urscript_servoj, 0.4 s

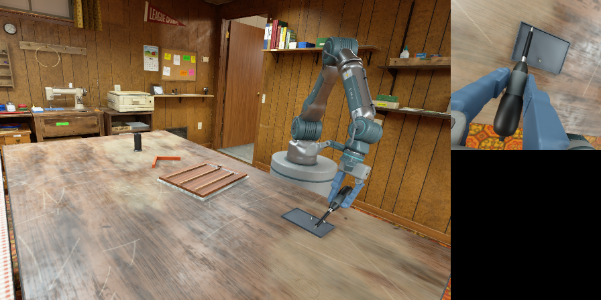R joints -52 25 115 -25 39 -110, 387 353 834, 25 -11 -96, 1 -99 12, 30. Torso joints 54. Base. Camera 1192 682 1213, -64 -71 -28, -75 66 7
servoj([-0.9140, 0.4291, 2.0022, -0.4337, 0.6881, -1.9219])
rq_move(170)
set_torso([0.054])
set_base([0.000, 0.000, 0.0000])

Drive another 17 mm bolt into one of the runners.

servoj([-0.9179, 0.4104, 2.0222, -0.4304, 0.6878, -1.9197])
rq_move(194)
set_base([0.000, 0.000, 0.0002])
